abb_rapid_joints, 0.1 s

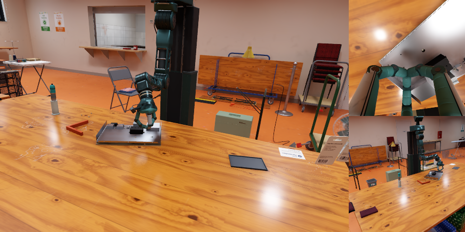R joints -13 2 107 24 -77 142, 420 123 66, 0 -1 -100, -61 -79 1, 0, tips 0 -8 136, 7 4 136, -8 5 137. Torso joints 715. Base. Camera 1225 714 494, -83 -45 -34, -49 87 5
MoveAbsJ [-12.9,1.7,106.6,24.5,-76.7,141.9], vmax, fine, tool0;
g_MoveTo 0.0;
Set_thumb [0.0,-7.6,136.3];
Set_index [7.0,4.0,136.3];
Set_middle [-7.8,4.5,136.6];
Set_torso [714.6];
Set_base [0.0,0.0,0.0];

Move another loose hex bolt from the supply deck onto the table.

MoveAbsJ [-12.6,1.6,106.6,24.6,-76.8,141.7], vmax, fine, tool0;
Set_thumb [0.0,-5.1,133.8];
Set_index [3.5,2.3,132.9];
Set_middle [-2.7,1.4,133.7];
